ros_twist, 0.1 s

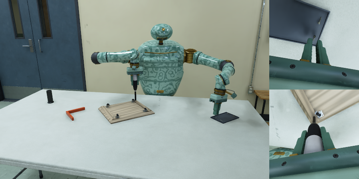R 375 -191 160, 0 1 -100, 27 -96 -1, 31. L 609 330 40, 7 -9 -99, 61 -78 12, 11. Base. Camera 1825 -62 578, -95 -9 -30, -8 100 -2

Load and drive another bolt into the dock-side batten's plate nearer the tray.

right_twist: {linear: {x: 0.002, y: 0.001, z: -0.004}, angular: {x: 0.00, y: 0.00, z: 0.00}}
right_gripper: {position: 0.001}
left_twist: {linear: {x: 0.007, y: 0.002, z: -0.024}, angular: {x: 0.00, y: -0.01, z: -0.05}}
left_gripper: {position: 0.011}
cmd_vel: {linear: {x: 0.000, y: 0.000}, angular: {z: 0.00}}
